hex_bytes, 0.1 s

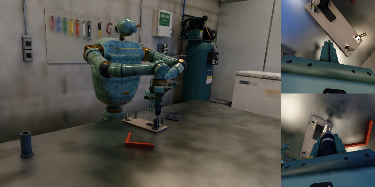R 104 304 1078, 1 100 0, -5 0 -100, 33. L 81 374 1285, -14 76 -64, -99 -13 6, 2. Base. Camera 447, 1 21 98, 100 -4 0

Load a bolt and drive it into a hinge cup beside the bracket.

800800800800800800FFE8598BC8787F28DE8A9FFF800800800
